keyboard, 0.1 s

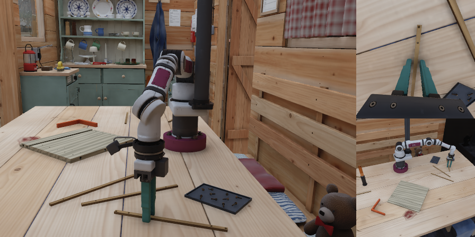R -58 376 677, 0 100 0, 25 0 97, 20. Camera 1149, 1 22 98, 100 -2 0

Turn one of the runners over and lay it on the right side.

-
